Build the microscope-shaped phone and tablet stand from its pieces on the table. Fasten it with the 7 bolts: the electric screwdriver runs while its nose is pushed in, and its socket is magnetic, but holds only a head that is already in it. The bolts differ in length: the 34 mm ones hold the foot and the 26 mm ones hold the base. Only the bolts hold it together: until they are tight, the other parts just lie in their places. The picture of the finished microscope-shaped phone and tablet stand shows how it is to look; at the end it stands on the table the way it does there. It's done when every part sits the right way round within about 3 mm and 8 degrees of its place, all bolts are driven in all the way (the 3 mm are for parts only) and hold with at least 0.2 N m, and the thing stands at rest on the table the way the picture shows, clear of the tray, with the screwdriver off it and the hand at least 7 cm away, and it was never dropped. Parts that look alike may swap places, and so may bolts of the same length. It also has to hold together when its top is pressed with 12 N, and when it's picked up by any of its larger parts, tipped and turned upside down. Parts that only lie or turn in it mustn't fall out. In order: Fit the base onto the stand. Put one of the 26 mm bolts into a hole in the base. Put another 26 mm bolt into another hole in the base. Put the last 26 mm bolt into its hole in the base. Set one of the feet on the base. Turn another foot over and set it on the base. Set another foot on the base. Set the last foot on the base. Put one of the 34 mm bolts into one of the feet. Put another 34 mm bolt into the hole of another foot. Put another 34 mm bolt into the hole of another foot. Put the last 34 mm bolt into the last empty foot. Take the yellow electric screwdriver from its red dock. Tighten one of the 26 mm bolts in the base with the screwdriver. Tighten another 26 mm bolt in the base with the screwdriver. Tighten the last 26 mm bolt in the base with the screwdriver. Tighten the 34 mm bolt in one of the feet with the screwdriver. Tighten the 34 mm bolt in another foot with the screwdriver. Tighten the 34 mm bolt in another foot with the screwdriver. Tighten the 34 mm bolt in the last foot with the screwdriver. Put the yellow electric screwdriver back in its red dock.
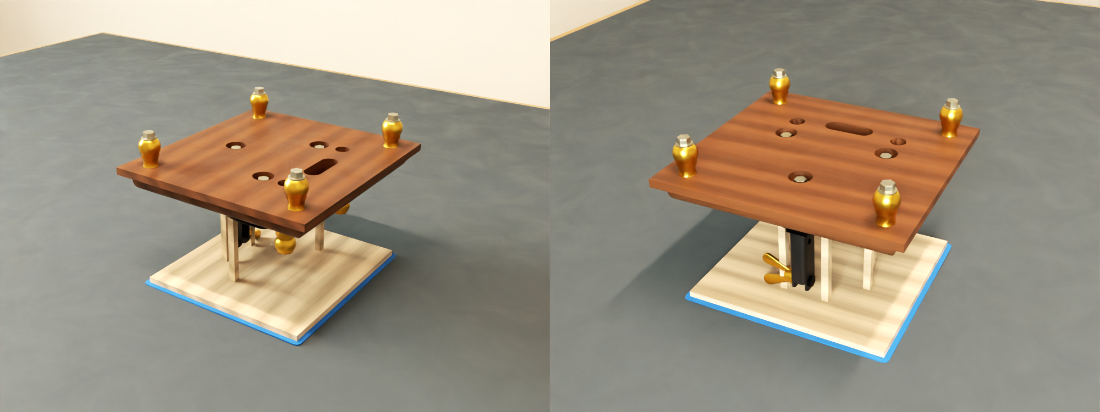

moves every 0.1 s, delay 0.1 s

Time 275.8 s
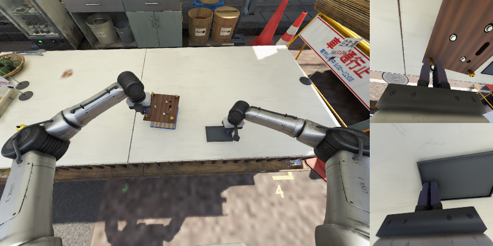C564 R562666322501599486400500494004e619592275 L449635334502600500600498503011e391591278 E498563

L500506500
L500503500500500500514
L500501500500500500506
L500500500
hold
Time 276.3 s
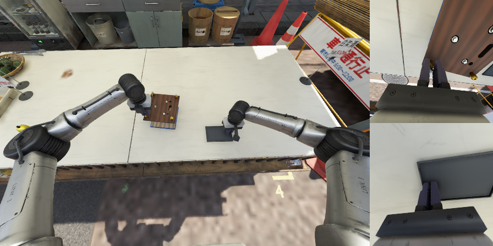C564 R562666322501599486400500494004e619592275 L449638334502600500600498503011e391592278 E498563

hold
hold
hold
hold
hold
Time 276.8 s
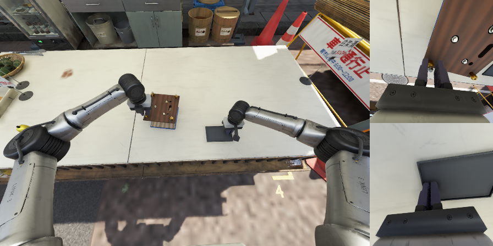C564 R562666322501599486400500494004e619592275 L449637334502600500600498503017e391592278 E498563

hold
hold
hold
hold
hold
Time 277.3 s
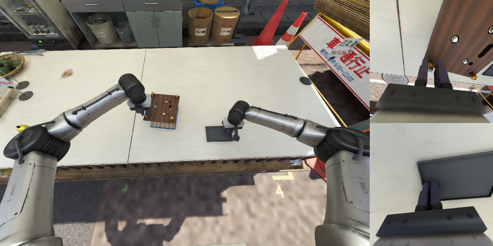C564 R562666322501599486400500494004e619592275 L449637334502600500600498503017e391592278 E498563

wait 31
L500499500
R499497500 L500497500
R499493500500501500500 L501493500
R497488501500507500500 L505487499502499497500
R494484502500514500500 L511481497504498494503e495493499
R488482503500525500500e499493503 L519476495507497489500
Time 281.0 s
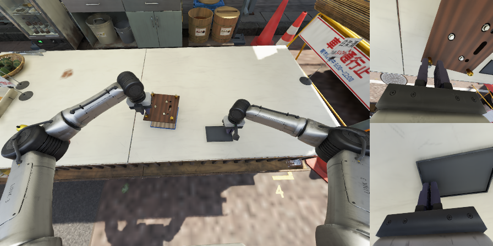C564 R561663322500599486400500501004e619591275 L450633334505600502600495504017e390591278 E498563

R483482503500534500500 L527473493509495485500
R480482504499541500500 L533472492511494481500
R479483504499546500500 L537472491512494479495
R479484504498548500500e496497505 L539472490513494477500
R479483504497549501500 L541474490513493477500
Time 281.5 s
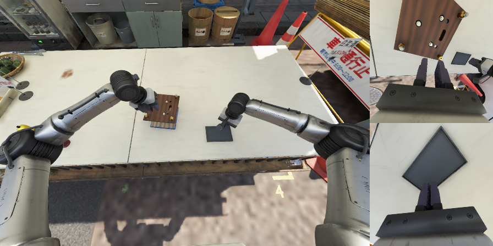C564 R552652324490599489429501571004e618589277 L469618330537590525591460510020e386592274 E498563

R478482505495549501500 L543479492511494477505
R478482505494549501500 L545482494511495477500
R479483505493548502500 L541490498509496480500
R480482504493548502500e495496505 L535498502507497484500e514519501
R479482504491548502500 L526506505504498490500
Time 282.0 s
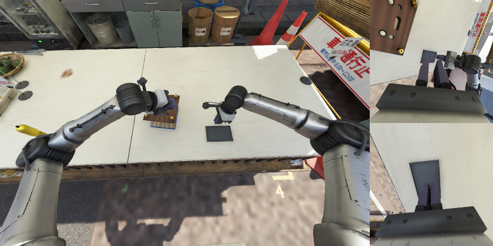C564 R542643326479598492509510599004e615588280 L491610328563565543569428507015e392602274 E498563

R478482505490548502500 L518509506503499495500
R478483505489547503500 L510508506
R478482504488548503500e493496506 L506505504
R479483504487547504500
R479482505486547504500
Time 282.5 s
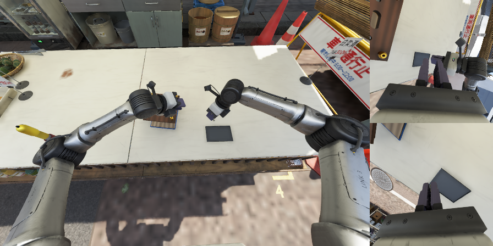C564 R530634327469595495579529554004e611586283 L497613330565561545566425506015e396606275 E498563

R478483505485547504500
R478483505484547504500e491495507
R478484505482547505500
R477484505481546505500
R476485505481545505500
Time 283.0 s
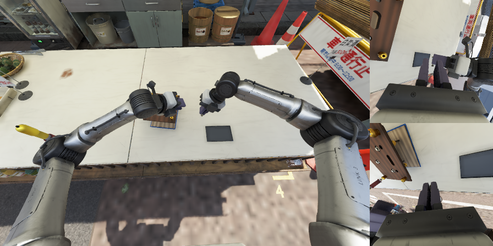C564 R519625329459591497589539476004e607585286 L497613330565561545566425506015e396606275 E498563

R476487505481544505500e488497507
R478490504482539506500
R481492504484533505500
R486494503488524504500
R491496502492515502500
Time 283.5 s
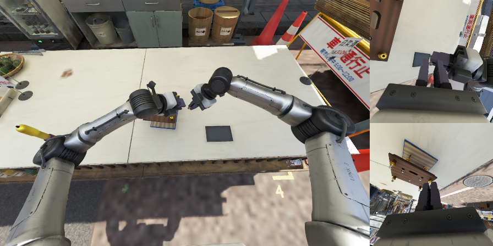C564 R506619331450587501544525414004e600585290 L497613330565561545566425506015e396606275 E498563

R496498501496507501500
R499500500
hold
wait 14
L501501500
L502502501
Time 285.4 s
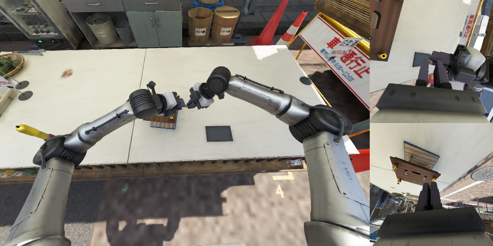C564 R505619331450586501538523410004e599585290 L497613330565561545566425506015e396606275 E498563

L504504503
L506506505
L508507505
L508507505
L506506504
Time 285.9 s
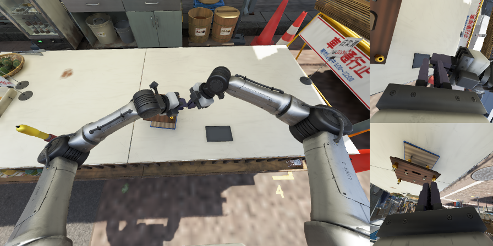C564 R505619331450586501538523410004e599585290 L500616332565561545566425506015e399608276 E498563

L504504503
hold
L501501501
L500500500500500500495
hold
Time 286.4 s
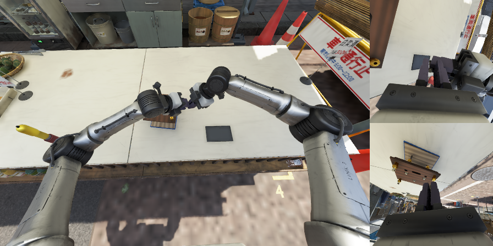C564 R505619331450586501538523410004e599585290 L501618333565561545566425506015e400608277 E498563

L500500500500500500495
L500500500500500500504
L500500500500500500504
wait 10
R500500500500500500514
R500500500500500500511
hold
hold
hold
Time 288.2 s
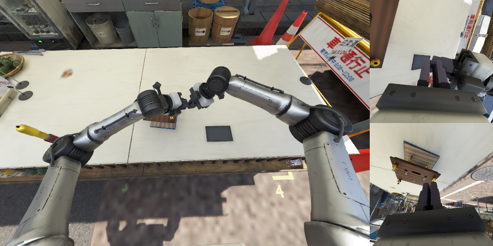C564 R505619331450586501538523410004e599585290 L501618333565561545566425506011e400608277 E498563

hold
hold
R502498500 L499499499
R504495499501500499500 L497497498499500501500
R512492497502498496500 L493496497498501505500
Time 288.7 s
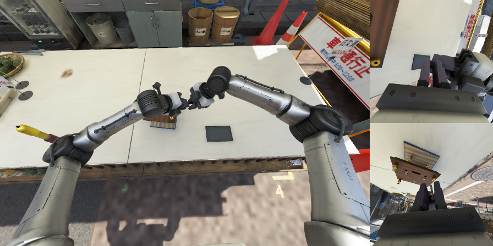C564 R506618331450587501538523410015e600584290 L501617333565562544567426506011e400608277 E498563

R520491495502495492500 L489497497496502509500
R532491493503492488500e514480495 L486500497493503514500
R540492489503489483500 L484503498491504519500
R546493487503488480500 L484506498490505522500
R548497485503486479500 L484510499488506524500
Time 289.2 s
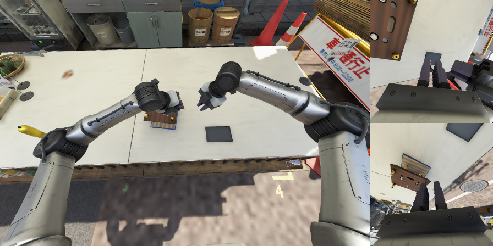C564 R523615326472596500556516419015e607577287 L493619331547582532585447510011e400598281 E498563

R544498485502487480500 L485510499487507524500
R539499487501488482500 L485511500486507524500
R529500491500491486500 L486511500487506523500
R519500494500494491500 L487512500488506520500
R510501496500497495500 L490512500490505516500
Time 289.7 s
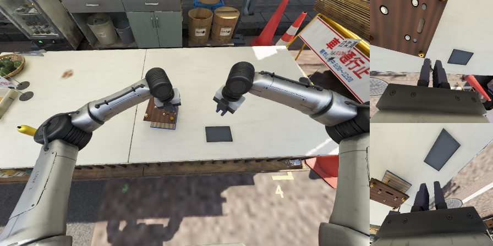C564 R540615321498600499572501431015e613572283 L485624330515598509599484507011e407590287 E498563

L493512500493504511500
L496510499496502506500
L498508499
L500505500500500501500
hold
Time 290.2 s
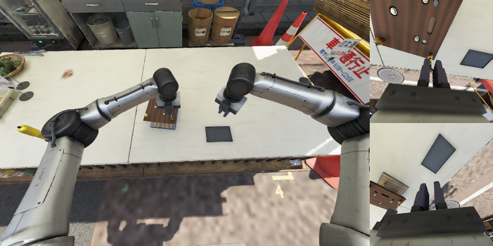C564 R542615320501600499573499432015e614571283 L482629330501600500600499503011e413589289 E498563

hold
hold
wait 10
L499501500
L499502499500500499500
L499503499500500498500
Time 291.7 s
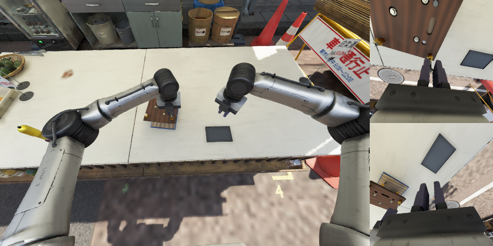C564 R542615320501600499573499432015e614571283 L482630330501600500600499503011e413589289 E498563

L499503499500500498500
L499503500
L500501500500500499500
L500500500
hold
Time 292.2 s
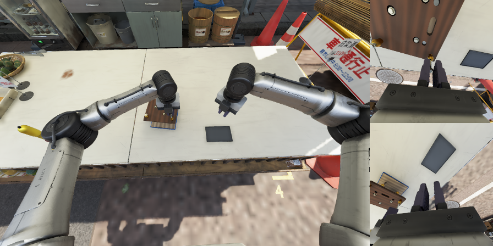C564 R542615320501600499573499432015e614571283 L482631330504600500600496503011e412590289 E498563

hold
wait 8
L500501500
L501502500
L501502500
L500502500
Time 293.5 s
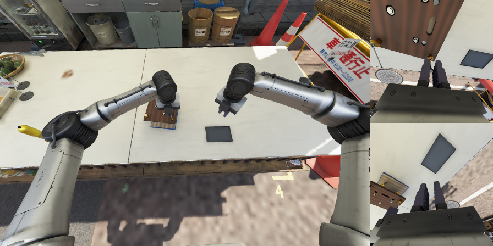C564 R542615320501600499573499432015e614571283 L482631330504600500600496503011e412591289 E498563

L499503500
hold
hold
hold
hold
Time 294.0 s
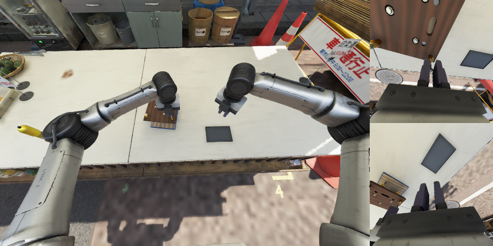C564 R542615320501600499573499432015e614571283 L482632330504600500600496503011e412591289 E498563

hold
hold
hold
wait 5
L500501500
L500504500
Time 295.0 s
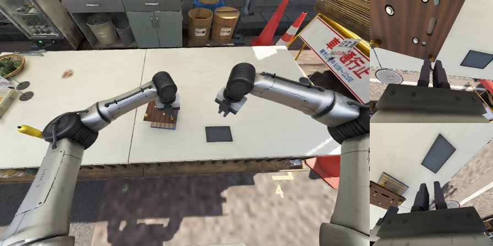C564 R542615320501600499573499432015e614571283 L482632330504600500600496503011e412591288 E498563

L500507500
L501509500
L501510500
L500509500
L500507500
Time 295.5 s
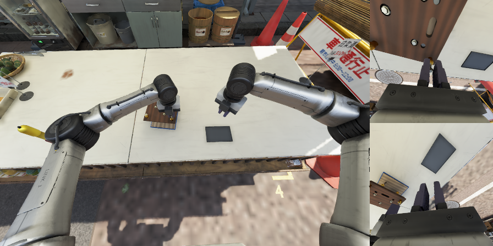C564 R542615320501600499573499432015e614571283 L482636330504600500600496503011e412593288 E498563

L500505500
L500503500500500500514
L500501500500500500506
hold
hold
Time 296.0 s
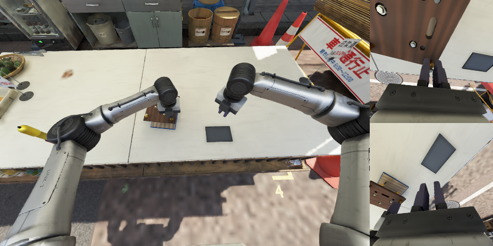C564 R542615320501600499573499432015e614571283 L482638330504600500600496503020e412594288 E498563

hold
hold
hold
hold
hold
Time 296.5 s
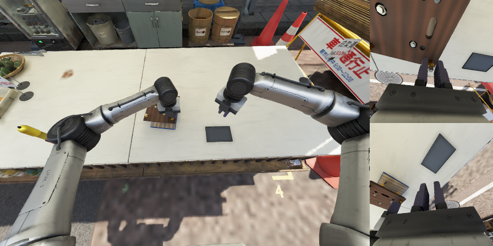C564 R542615320501600499573499432015e614571283 L482638330504600500600496503017e412594288 E498563

hold
hold
hold
hold
hold
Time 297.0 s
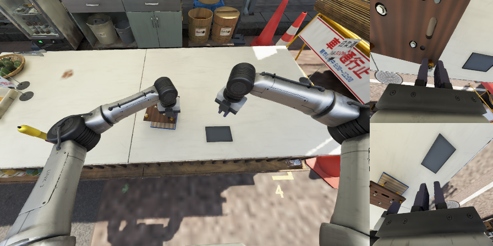C564 R542615320501600499573499432015e614571283 L482638330504600500600496503017e412594288 E498563

hold
hold
hold
hold
hold
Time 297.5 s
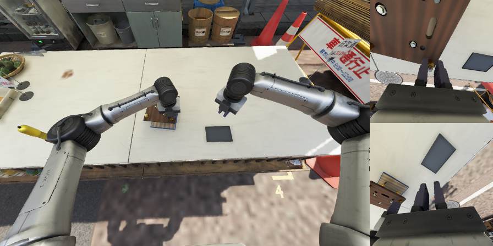C564 R542615320501600499573499432015e614571283 L482638330504600500600496503017e412594288 E498563

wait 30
E510498
E535495
E568490
E595485
E606484
E595485
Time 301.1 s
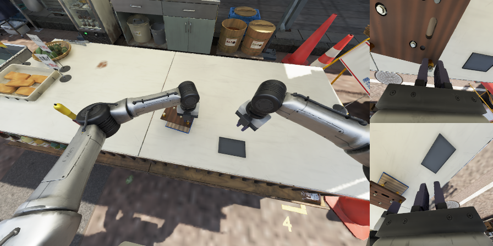C561 R568616300501600499546499411015e624572241 L514639329504600499595496470017e435595313 E517560

E566490
hold
hold
hold
hold
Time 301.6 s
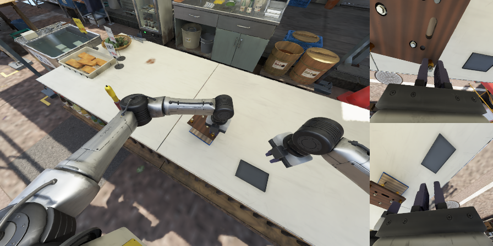C559 R581616282500600499525499403015e622573212 L536640323503600498586496449017e454595325 E530558

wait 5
L500498500
L500496501500500500509
L496491502
L490487505500500500530
L480485508
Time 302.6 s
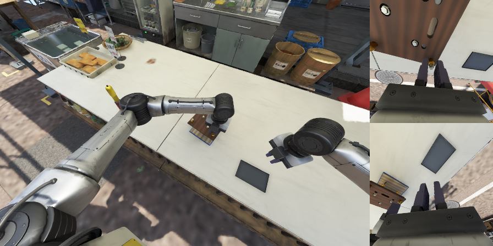C559 R581616282500600499525499403015e622573212 L534636324503600498586496449026e452594326 E530558

L469486512500500500537
R500500500 L461487516
L457488518500500501522
L456490519e458490504
L455490519
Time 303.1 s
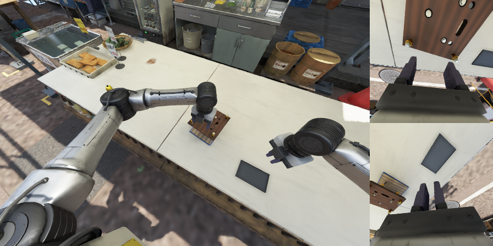C559 R581616282500600499525499403015e622573212 L517630331503600498586497449065e438591328 E530558

L455490519
L455489519
L455489519
R500500500 L455490519
L454491519
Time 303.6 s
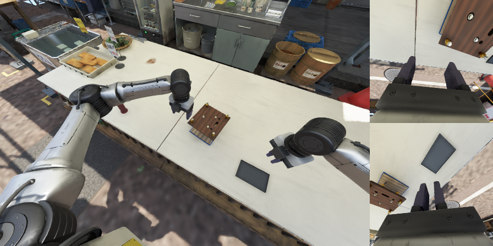C559 R581616282500600499525499403015e622572212 L493624341503600498586497449066e416586328 E530558

L454491519e461488490
L454490518501500501500
L455490519
L454491518
L454491519
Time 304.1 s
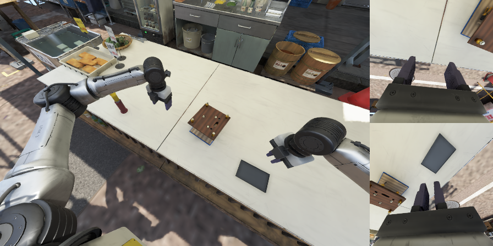C559 R581616282500600499525499403015e622572212 L467618352502600499586498449066e392580321 E530558

L454491519
L454491519
L454492518
L455493518
L455494519e481491487
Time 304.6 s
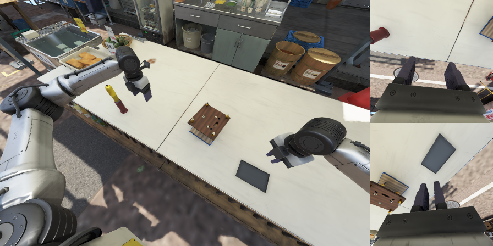C559 R581616282500600499525499403015e622572212 L442614362502600499586497449066e379577313 E530558

L455494519
L455494520
L454495519501500501500
L453496519
L453497520
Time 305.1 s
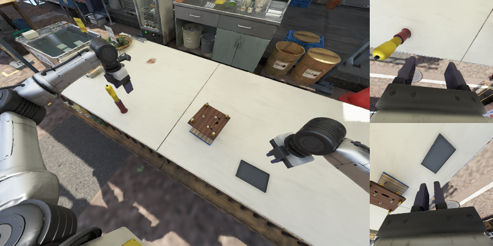C559 R581616282500600499525499403015e622572212 L418611372502600499586498449066e371574307 E530558

L454499519
L455501518
L461503515
L470505512
L481506508
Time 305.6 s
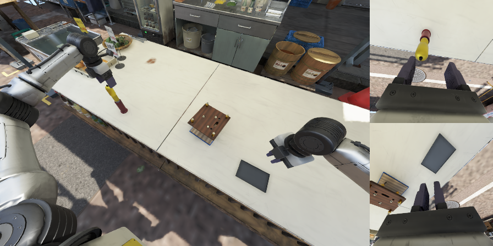C559 R581616282500600499525499403015e622572212 L397612380502600499586498449066e369574305 E530558

L491506505
L497504502
hold
hold
hold
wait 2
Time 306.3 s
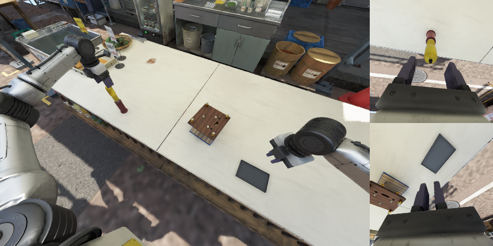C559 R581616282500600499525499403015e622572212 L395613382501600499586499449066e369574305 E530558

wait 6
L500501500500500501494
L500503501
L500507501500500500485
L500513502
L500519502e501500500
L500524501
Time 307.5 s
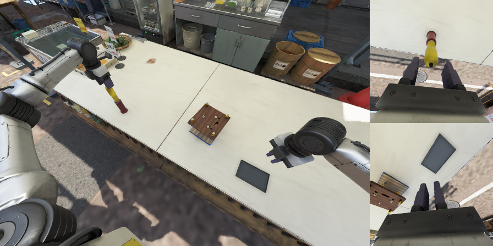C559 R581616282500600499525499403015e622572212 L394617382501600499586499449050e369575305 E530558

L500526500
L500526500
L500520500
L500513500
L500508500
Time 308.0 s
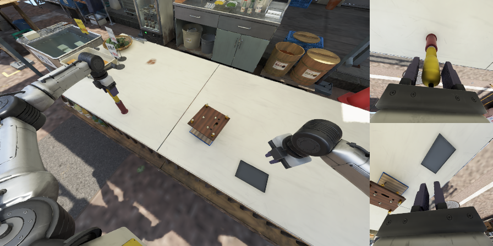C559 R581618282500600499525499403015e622573212 L394631382501600499586499449051e370578305 E530558

L500503500
hold
L500500500500500500460
L500500500500500500460
L500500500500500500460
hold
L500500500500500500460
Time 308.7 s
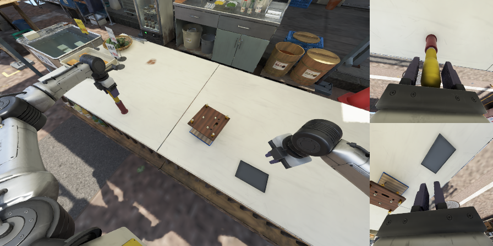C559 R581618282500600499525499403015e622573212 L395633382501600499586499449043e370579305 E530558

L500500500500500500462
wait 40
L500499500
L500496500
L500491500
L500482500
